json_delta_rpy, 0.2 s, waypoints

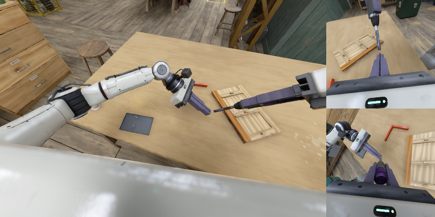R 399 -235 221, 17 60 -78, 31 -79 -53, 29. L 427 -138 108, -21 -81 -55, -97 26 0, 2. Base. Camera 140 10 533, 54 8 -84, 14 -99 0

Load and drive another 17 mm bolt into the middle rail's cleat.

{"right": {"position": {"x": -0.2, "y": 0.1, "z": 0.9}, "rotation": {"roll": 0.1, "pitch": 0.0, "yaw": 0.0}, "grip": 0.00}, "left": {"position": {"x": -0.7, "y": -2.1, "z": 2.0}, "rotation": {"roll": -0.3, "pitch": 0.0, "yaw": 0.0}, "grip": 0.00}}
